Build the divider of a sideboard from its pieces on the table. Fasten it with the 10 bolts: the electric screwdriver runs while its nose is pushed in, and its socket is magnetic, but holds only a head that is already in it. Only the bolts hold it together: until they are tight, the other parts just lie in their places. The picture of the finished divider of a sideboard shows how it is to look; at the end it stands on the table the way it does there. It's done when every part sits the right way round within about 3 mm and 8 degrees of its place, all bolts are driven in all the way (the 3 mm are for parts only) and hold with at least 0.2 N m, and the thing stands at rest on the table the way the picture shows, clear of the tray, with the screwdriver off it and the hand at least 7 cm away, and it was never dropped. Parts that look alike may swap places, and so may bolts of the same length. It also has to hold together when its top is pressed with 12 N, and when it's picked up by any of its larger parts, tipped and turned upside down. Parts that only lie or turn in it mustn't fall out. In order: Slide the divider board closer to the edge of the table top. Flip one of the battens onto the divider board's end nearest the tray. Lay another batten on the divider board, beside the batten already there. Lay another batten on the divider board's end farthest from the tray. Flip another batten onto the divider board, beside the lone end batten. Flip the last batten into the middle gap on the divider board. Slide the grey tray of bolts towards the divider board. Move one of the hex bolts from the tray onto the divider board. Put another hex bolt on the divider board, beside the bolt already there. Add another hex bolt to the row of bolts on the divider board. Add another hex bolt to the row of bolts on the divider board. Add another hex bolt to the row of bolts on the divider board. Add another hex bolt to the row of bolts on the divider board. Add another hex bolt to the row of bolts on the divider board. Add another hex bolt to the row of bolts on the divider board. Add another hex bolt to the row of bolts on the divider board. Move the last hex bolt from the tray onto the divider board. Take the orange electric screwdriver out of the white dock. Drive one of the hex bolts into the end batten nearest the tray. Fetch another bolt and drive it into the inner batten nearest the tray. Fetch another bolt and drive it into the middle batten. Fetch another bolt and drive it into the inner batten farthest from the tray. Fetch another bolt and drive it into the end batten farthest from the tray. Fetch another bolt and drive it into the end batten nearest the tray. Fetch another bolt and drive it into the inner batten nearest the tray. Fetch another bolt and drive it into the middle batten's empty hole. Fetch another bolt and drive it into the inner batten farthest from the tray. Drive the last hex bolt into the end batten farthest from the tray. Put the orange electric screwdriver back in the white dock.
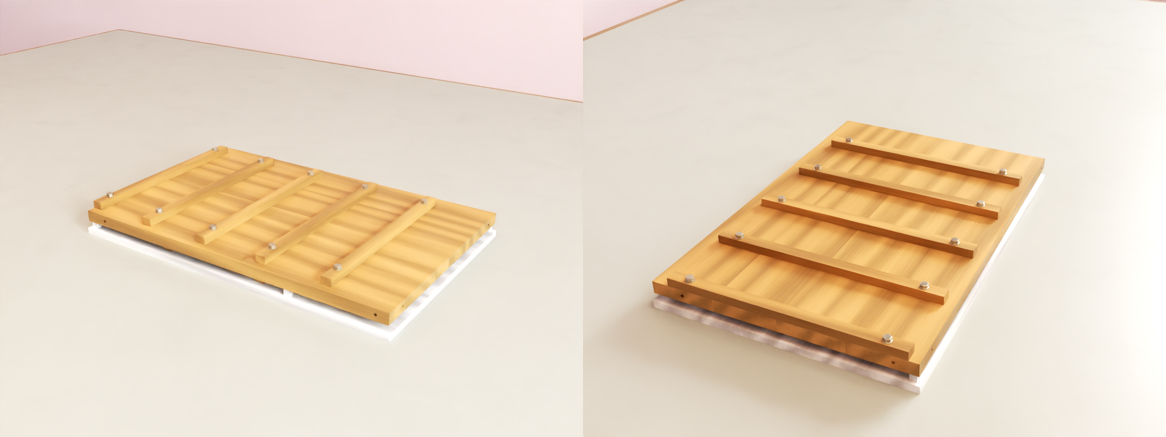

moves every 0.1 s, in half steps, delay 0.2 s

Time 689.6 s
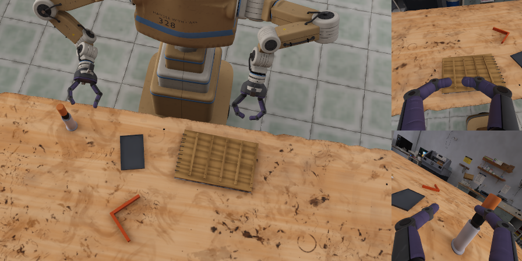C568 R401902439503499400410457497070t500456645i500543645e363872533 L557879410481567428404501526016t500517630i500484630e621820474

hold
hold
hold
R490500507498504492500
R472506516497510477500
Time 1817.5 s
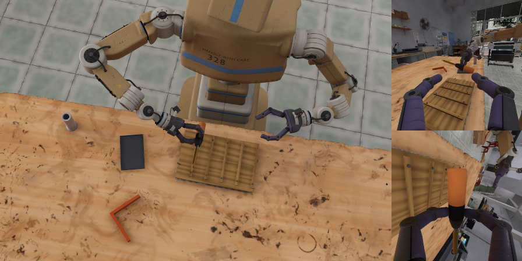C568 R516899400585543469547412508023t500479630i500519630e418856462 L571883406402501480480501598058t500538646i500463647e665907463

R546490506533524463500
R543490505533522463500
R542490508535522462500
R542492508534520465500e521540489
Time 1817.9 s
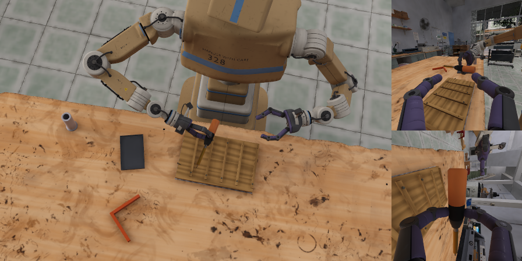C568 R526897400588528462520405478023t500479630i500519630e420865461 L571883406402500480480501598058t500538646i500463647e665907463

R544494507536520464500
R537494506533518468500
R521496505519512479500
hold
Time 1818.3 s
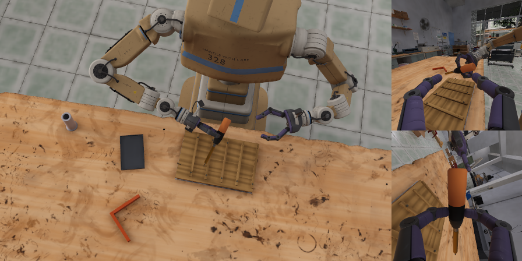C568 R536895401587515454489413452023t500479630i500519630e425875459 L571883406402500480480501598058t500538646i500463647e665907463

hold
R501496502
R501496502
R506496504504502496500
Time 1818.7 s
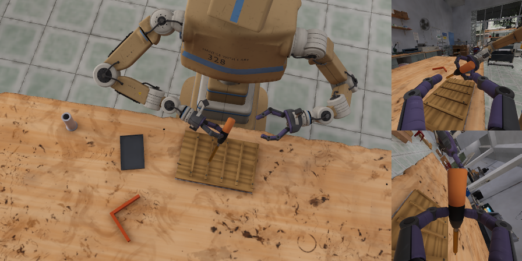C568 R538895401586511450479419446023t500480630i500519630e427879459 L571883406402500480480501598058t500538646i500463647e665907463

R521496507518510482500
R536494509529516469500
R541494506536520464500
R541494506537520463500e549554495
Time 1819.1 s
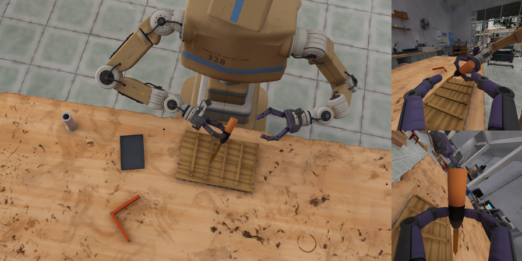C568 R542894402584508447469426440023t500480630i500519630e428882458 L571883406402500480480501598058t500538646i500463647e665907463

R539494507537518463500
R538494508535518462500
R539496507535518462500
R539496507536518464500
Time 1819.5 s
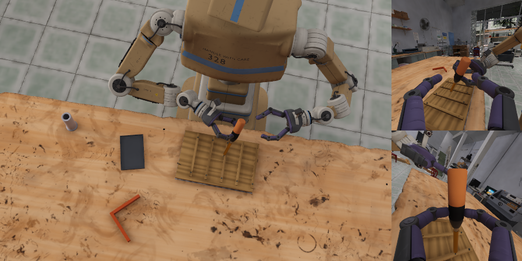C568 R550893402578502437444457430023t500480630i500519630e439893457 L571883406402500480480501598058t500538646i500463647e664906463

R535498507533516468500
R528500506527514473500
R516498505515510481500e540524509
R508498503508506489500
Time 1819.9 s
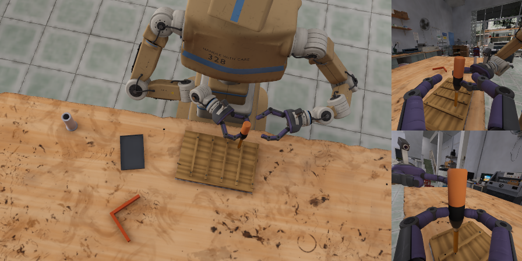C568 R558893402569500428428492431023t500480630i500519630e454906460 L571883406402500480480501598058t500538646i500463647e664907463

R503498501504502496500
hold
hold
hold
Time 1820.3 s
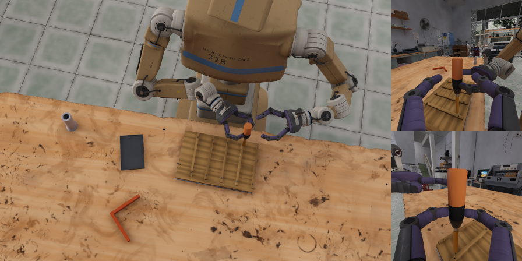C568 R560894402567500425425501433023t500480630i500519630e460910462 L571883406402500480480501598058t500538646i500463647e664907463

hold
hold
hold
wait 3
R499496503
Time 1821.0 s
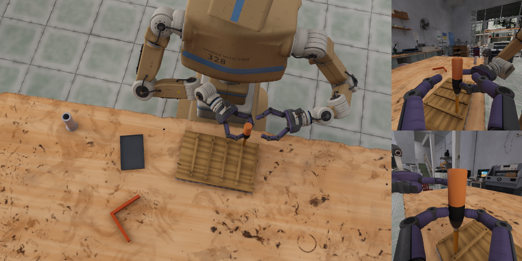C568 R560893402567500425425501433023t500480630i500519630e460910462 L571883406402500480480501598058t500538646i500463647e664907463

hold
hold
hold
hold
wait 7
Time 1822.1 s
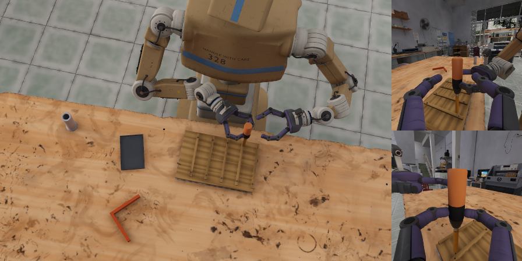C568 R560893402567500425425501433023t500480630i500519630e460910462 L571883406402500480480501598058t500538646i500463647e664907463

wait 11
L496498500
R499496503504500503500 L490498498
R499496503504500504500 L481498498t500499500
R499498503504500504500 L471500497
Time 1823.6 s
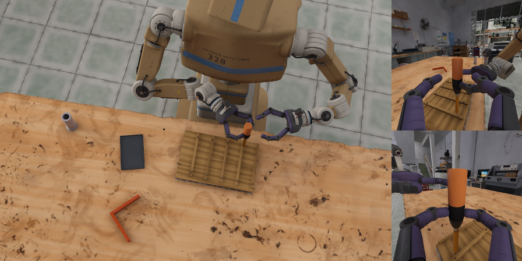C568 R560893402567500425425501433023t500480630i500519630e460910462 L571883406402500480480501598058t500538646i500463647e664907463

R499498503504500503500 L464502496t500498500i500504500
R502498504 L464502496500500500500t500492499i500512498
L467502497t500487498i500521496
L470500499t500501500i500498500e471514483
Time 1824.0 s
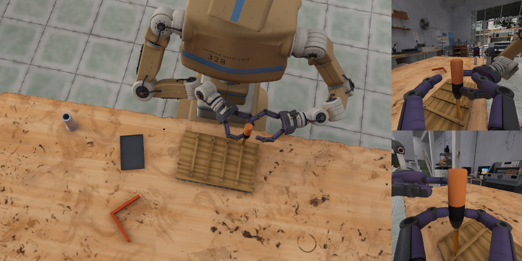C568 R560894402567504426425501433023t500480630i500519630e460909461 L565883404402500480480501598057t500537646i500463647e661909460

L478498500
L487498500
Lt500503501
hold
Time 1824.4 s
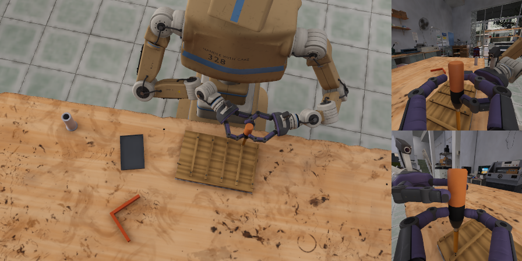C568 R561894402567505426425501433023t500480630i500519630e460909461 L559884403402500480480501598046t500533645i500470646e655911456

hold
hold
hold
hold
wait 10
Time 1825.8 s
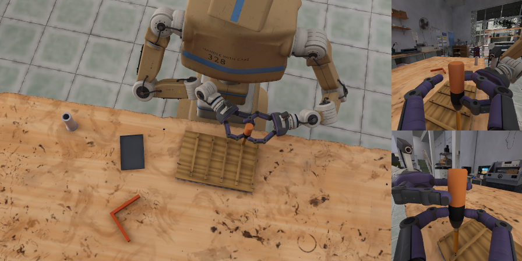C568 R561894402567505426425501433023t500480630i500519630e460909461 L559884403402500480480501598054t500536646i500465646e655911456

hold
hold
hold
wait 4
Ri500480488
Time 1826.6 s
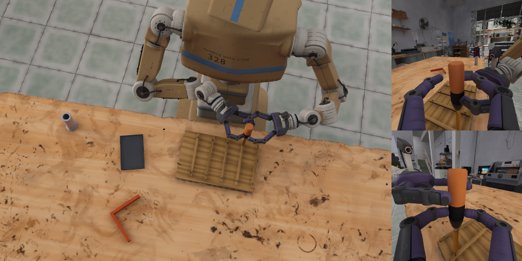C568 R561894402567505426425501433023t500480630i500519630e460909461 L559884403402500480480501598054t500536646i500465646e655911456

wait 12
Rt500515491i500478486
R497498504t500517490i500476485
R497500504
R497502504i500476484
